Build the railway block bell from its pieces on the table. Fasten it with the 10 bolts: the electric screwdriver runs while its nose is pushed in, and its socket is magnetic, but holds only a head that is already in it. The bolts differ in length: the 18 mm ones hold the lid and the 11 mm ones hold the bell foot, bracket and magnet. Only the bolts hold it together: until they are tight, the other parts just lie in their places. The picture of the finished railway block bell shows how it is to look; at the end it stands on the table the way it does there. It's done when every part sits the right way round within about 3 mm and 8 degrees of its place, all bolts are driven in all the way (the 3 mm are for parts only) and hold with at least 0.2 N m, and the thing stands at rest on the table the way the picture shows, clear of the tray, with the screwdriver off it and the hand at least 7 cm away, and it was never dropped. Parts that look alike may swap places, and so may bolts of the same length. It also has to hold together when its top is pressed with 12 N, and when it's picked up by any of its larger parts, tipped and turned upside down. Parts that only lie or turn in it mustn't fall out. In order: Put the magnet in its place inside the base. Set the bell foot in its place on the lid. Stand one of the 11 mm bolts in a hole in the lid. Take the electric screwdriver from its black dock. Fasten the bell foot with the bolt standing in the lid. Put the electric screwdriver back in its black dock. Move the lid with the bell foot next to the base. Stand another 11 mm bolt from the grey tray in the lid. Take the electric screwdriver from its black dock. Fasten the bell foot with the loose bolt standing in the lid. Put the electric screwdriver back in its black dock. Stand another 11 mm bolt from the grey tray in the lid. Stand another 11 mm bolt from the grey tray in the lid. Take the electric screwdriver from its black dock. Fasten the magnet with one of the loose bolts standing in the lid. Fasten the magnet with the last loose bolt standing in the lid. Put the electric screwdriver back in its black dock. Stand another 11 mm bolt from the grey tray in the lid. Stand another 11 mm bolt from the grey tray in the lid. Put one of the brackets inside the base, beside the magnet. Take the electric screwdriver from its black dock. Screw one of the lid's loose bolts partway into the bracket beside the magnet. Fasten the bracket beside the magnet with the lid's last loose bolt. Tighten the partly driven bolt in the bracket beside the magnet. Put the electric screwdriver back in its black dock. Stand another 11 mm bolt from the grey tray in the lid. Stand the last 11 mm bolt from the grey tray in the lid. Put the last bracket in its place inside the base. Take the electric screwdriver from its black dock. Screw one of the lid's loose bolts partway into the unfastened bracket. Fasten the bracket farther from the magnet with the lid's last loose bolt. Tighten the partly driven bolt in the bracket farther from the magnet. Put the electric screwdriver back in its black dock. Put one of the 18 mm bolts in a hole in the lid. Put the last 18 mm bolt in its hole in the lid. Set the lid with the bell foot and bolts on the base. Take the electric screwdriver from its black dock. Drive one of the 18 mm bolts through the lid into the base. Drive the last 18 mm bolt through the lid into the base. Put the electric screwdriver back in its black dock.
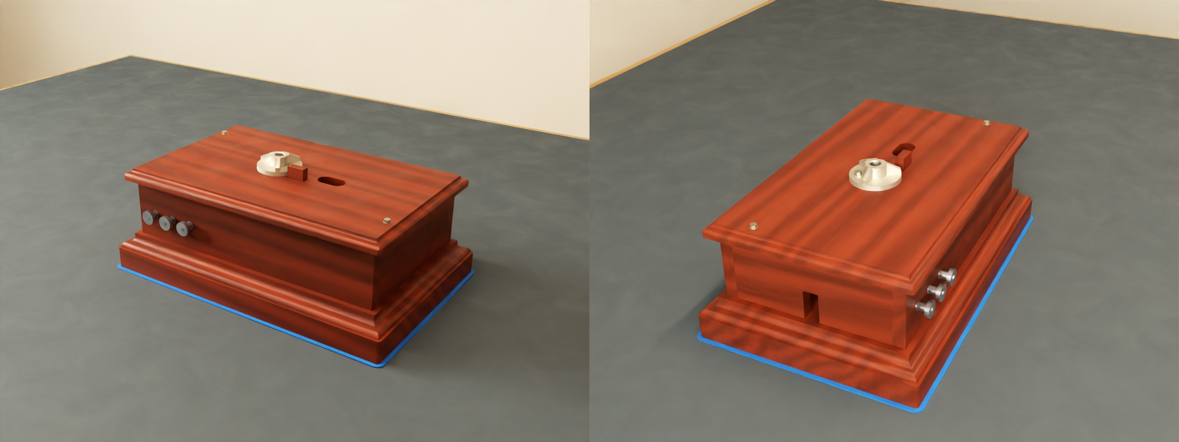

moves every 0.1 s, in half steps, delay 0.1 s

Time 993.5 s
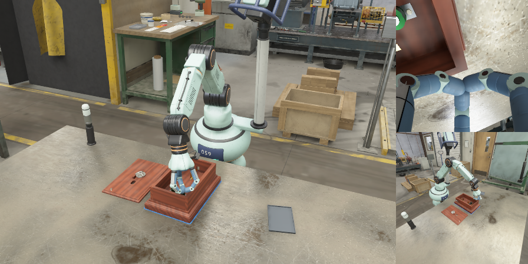C527 R491696516512594469532467411000t500495630i508505633m492505633e506594608

R505516506i492495493m508495493
R501514502
R500510500t500502499i492496494m507496494
R500504500i493496494
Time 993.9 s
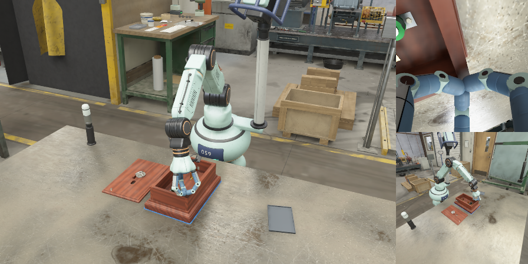C527 R492700517512594469532467411000t500495630i508504633m492504633e506595608

Rt500501499i496498497m504498497
R500500500t500501500i499500500m501500500
Rt500498500i502501500m498501500
hold
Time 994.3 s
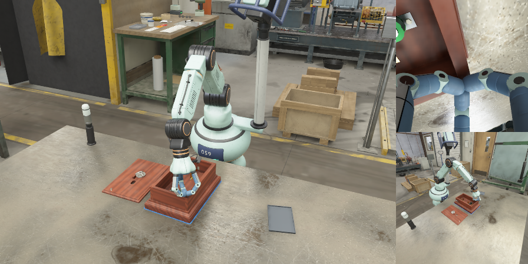C527 R492700517512594469532467411000t500495630i508504633m492505633e506595607

Rt500498500i502501500m498501500
Rt500497501
Rt500497502
Rt500497502
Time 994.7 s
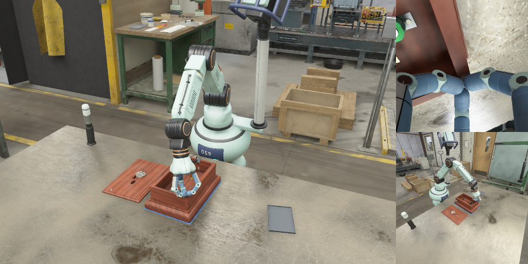C527 R492700517512594469532467411005t500492630i510505633m490505633e506595607

R499500503t500498502
Rt500498501
R499500503
hold
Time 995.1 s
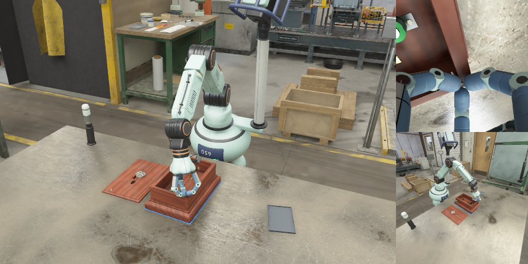C527 R492700517512594469532467411007t500489633i510505633m490506633e506594608

hold
R499500503
hold
hold
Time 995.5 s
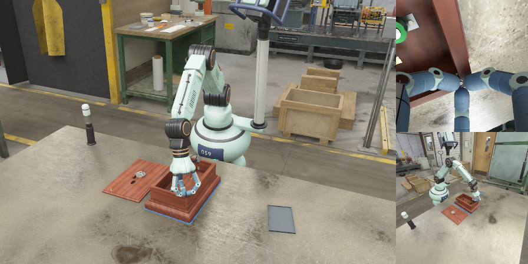C527 R492700518512594469532467411007t500488633i510505633m490506633e506594608

R498502501
hold
R501502502
hold
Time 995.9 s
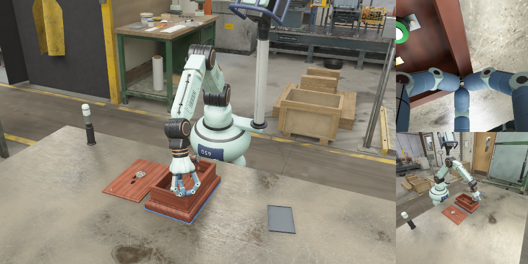C527 R492700518512594469532467411007t500488633i510505633m490506633e506594608

R500500500
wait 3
R500502500
R500504500
hold
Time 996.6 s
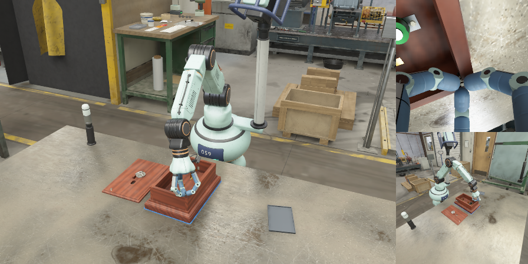C527 R492701518512594469532467411007t500489633i510506633m490506633e506594608

R500502500
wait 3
Rt500502500i498499500m502499500
Rt500505500i495498500m504497500
hold
Rt500505500i496497500m504497500
Rt500501499i499499499m501499499
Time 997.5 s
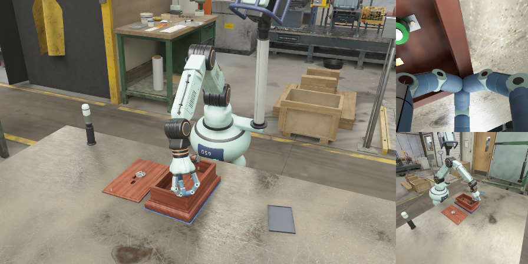C527 R492700518512594469532467411000t500492633i507504633m493504633e506594608

Rt500503497i496497496m504498496
Rm505497496
hold
Rt500504497i495497496
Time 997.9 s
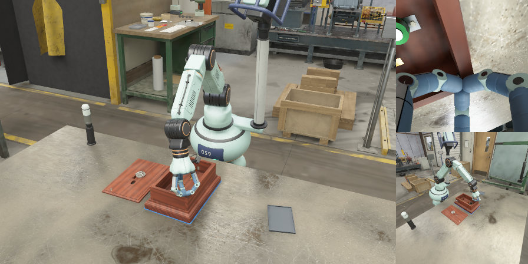C527 R492701518512594469532467411000t500492633i507504632m493504632e506594608

Ri494496496m506497496
Rt500505496i493496495m506496495
Rm507496495
hold
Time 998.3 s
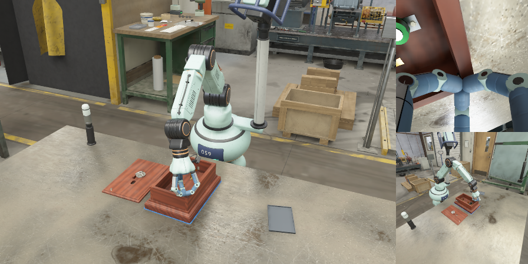C527 R492701518512594469532467411000t500492633i507504632m493504632e506594608

hold
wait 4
R500494500
R500482500
R500466500
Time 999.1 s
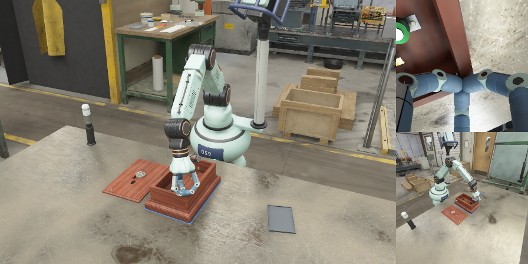C527 R492699518512594469532467411000t500492633i507504632m493504632e506594609

R496456502
R465458506500496500500
R426470508500492500500m507497495
R406482514502490499500
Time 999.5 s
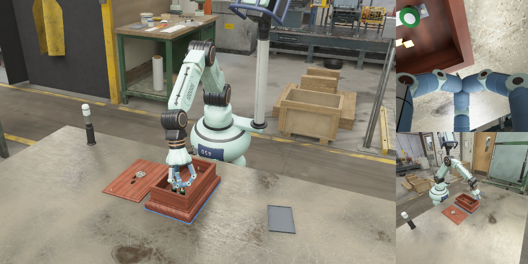C527 R484691519513594469535467412000t500492633i507504632m493504632e503592611

R400490519503488501500
R403498524501488502500
R405502530500490500500
R406504541500488500500
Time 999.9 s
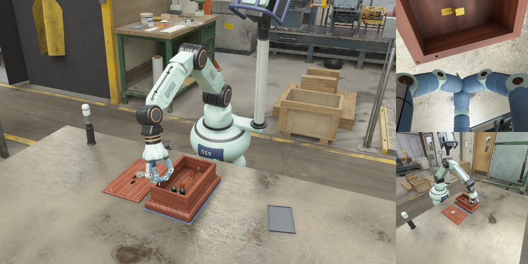C527 R463689525515594471542467415000t500492633i507504632m493504632e494596612

R412502551501488502500
R424502567501488502500
R438500578500486500500
R456502590500484500500
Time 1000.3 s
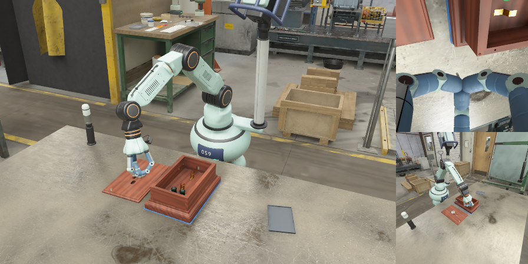C527 R446690539518594472551467420000t500492633i507504632m493504632e486595617

R474504596501486502500
R497506596503486501500
R516510595502486499500m507497496
R532512591502486499500
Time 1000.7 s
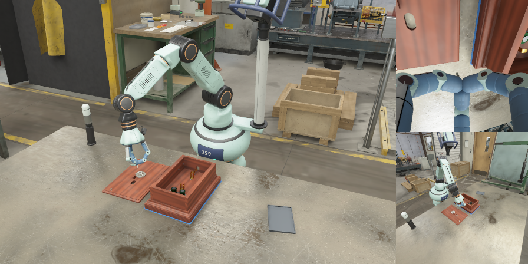C527 R444691560521594474559467426000t500492633i507504632m493504632e487588626

R548516586502486499500
R561522577502486499500
R568528569502488499500
R574534568502488499500
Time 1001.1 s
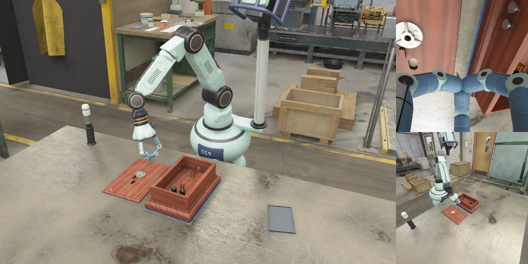C527 R457696578524594476566467433000t500492633i507504632m493504632e494580634

R576538562500490500500
R571544552500490500500
R561548541502490499500
R540548527502492499500
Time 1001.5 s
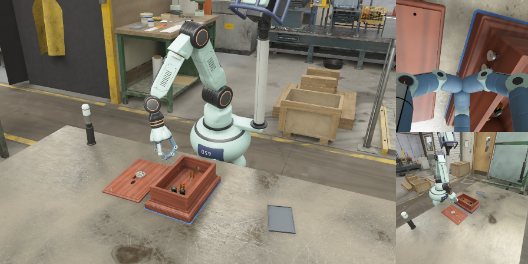C527 R472706589525594478571466438000t500492633i507504632m493504632e498577636

R527548518
R514540511502496499500
R507530505
R503516501
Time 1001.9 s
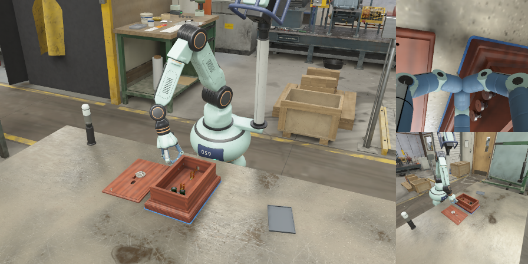C527 R476714592527594479573466440000t500492633i507504632m493504632e495580632

hold
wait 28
Rm506496495
hold
Ri494497496
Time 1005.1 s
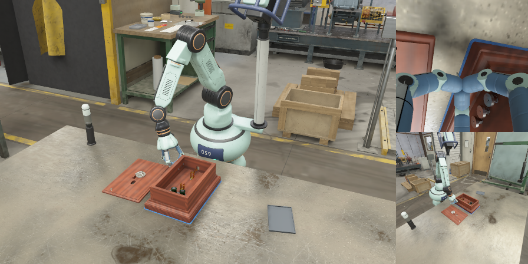C527 R476715592527594479573466440000t500492633i507504632m493504632e494581632

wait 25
Rt500506495
hold
hold
hold
hold
hold
hold
hold
hold
hold
hold
hold
hold
hold
hold
hold
R496492502498504501500
R492484506498508501500
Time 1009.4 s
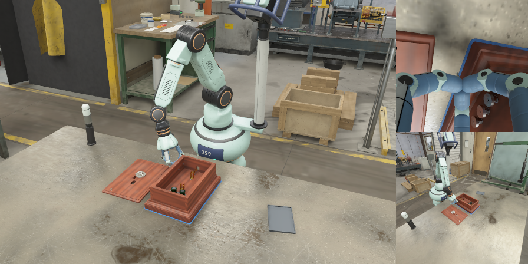C527 R476715592526594479572466440000t500492633i507504632m493504632e495580633

R479484520500516500500
R464490531502524499500
R455494536500528500500
R456498538500530500500
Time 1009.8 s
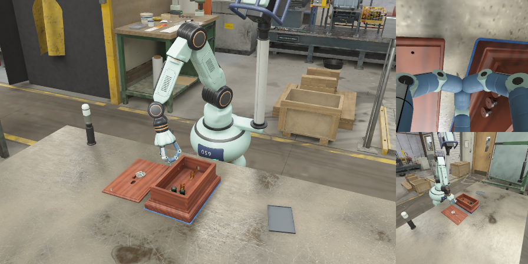C527 R469712598522594474561466429000t500492633i507504632m493504632e494578637

R463504534500526500500
R471510526500520500500
R481514516500514500500
R493516508501508502500
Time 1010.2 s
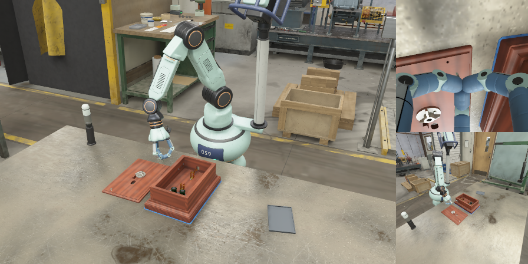C527 R463713603519594471549465420000t500492633i507504632m493504632e491579639

R499512503
hold
Ri494498496
hold
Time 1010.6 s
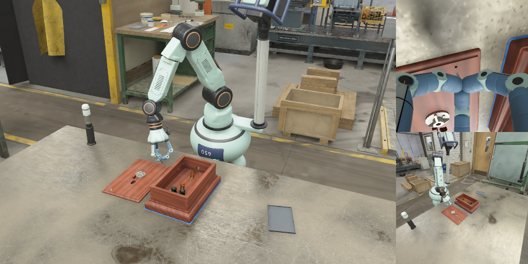C527 R462715604517594471548466419000t500492632i507504632m493504632e490580638

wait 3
Ri494497496
hold
hold
Rt500505497i493496495m507496495
R500504500499500498500
R501510502t500505496
R501512502
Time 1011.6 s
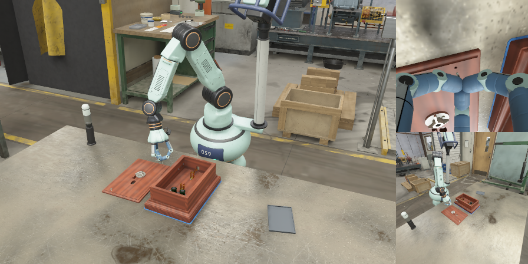C527 R462716604518594471548466419000t500492633i507504632m493504632e489580638

R502508499
R502504499
R500502500
hold
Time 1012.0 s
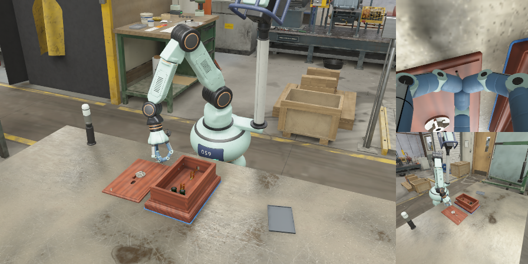C527 R462717604518594471548466419000t500492633i507504632m493504632e488581637

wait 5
R500502500
R500504500
R500506500
hold
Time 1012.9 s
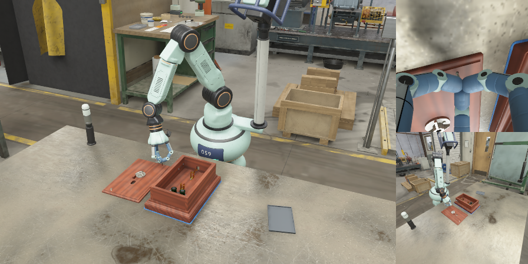C527 R462718604518594471548465419000t500493633i507504632m493504632e488582637

R500502500
R500504500
hold
R500502500
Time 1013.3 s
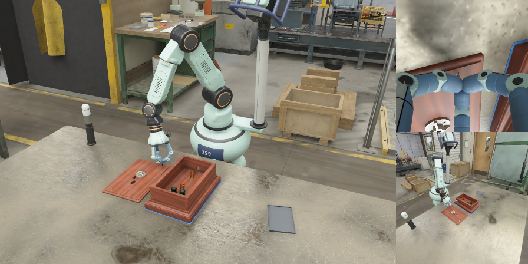C527 R462718604518594470548465419000t500493632i507504632m493504632e488582637

hold
hold
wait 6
R499502503
hold
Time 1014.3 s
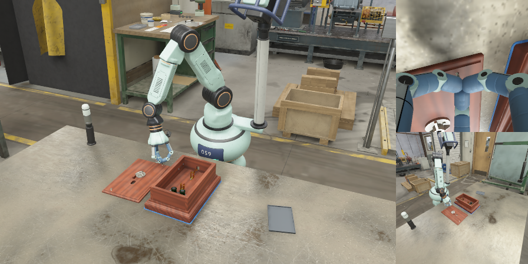C527 R462718604518594470548465419000t500492632i507504632m493504632e488582637

R499500503
R498502501
R497502499
R498502496
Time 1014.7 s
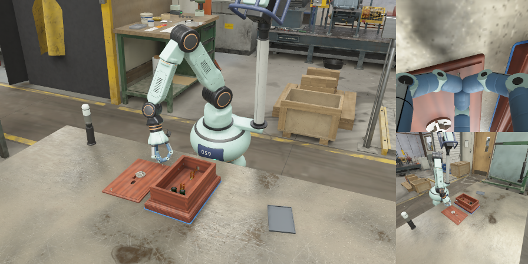C527 R462718604518594470548465419000t500492632i507504632m493504632e487582637

R500500496
R503502496
R504502498
hold
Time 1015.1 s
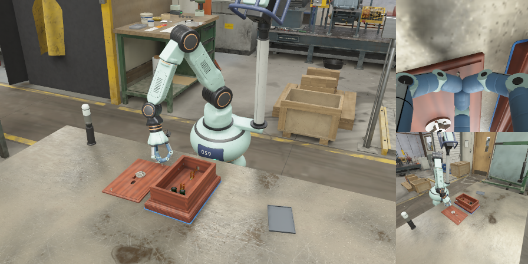C527 R462718604518594471548466419000t500492632i507504632m493504632e488582637

R503500501
R502500504
R500500504
R498502505
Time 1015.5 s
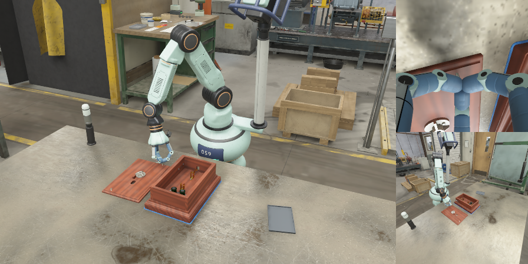C527 R463718604518594470548465419000t500492633i507504632m493504632e488581637

R497502504
R496502500
R496502497
R498500496m506496495
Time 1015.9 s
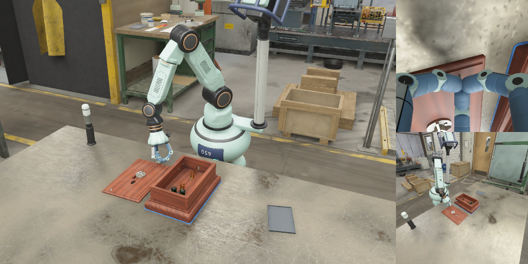C527 R462719604518594471548465419000t500492633i507504632m493504632e487582637

R500500496
hold
R502502499
hold
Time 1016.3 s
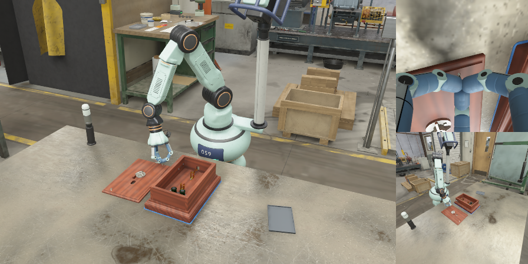C527 R462719604518594471548466419000t500492633i507504632m493504632e487582637

hold
R501502502
hold
R500502500
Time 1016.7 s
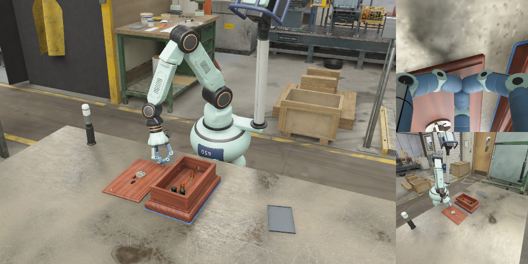C527 R462719604518594471548465419000t500492633i507504632m493504632e487582636

R500502500
hold
hold
hold
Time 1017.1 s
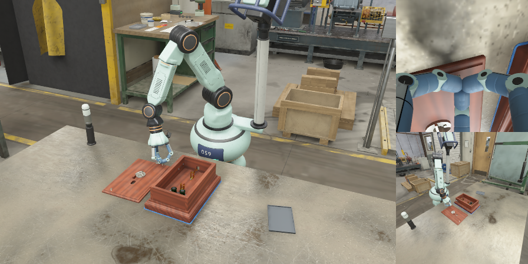C527 R462719604518594471548465419000t500492633i507504632m493504632e487582636

hold
Rt500504497i495497496m505497496
Rt500501499i498499499m502499499
Rt500499500i501501500m499501500
Rt500497500i503502500m497502500
Rt500495500i505503500m495503500
Rt500495500
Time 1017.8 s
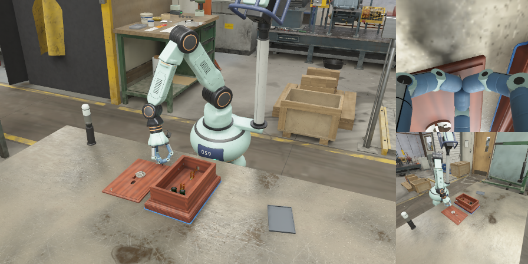C527 R462719604518594471548465419005t500489633i509506632m491505632e487582636

hold
hold
Rt500495500i504502500m496502500
R500496500t500496500i504502500
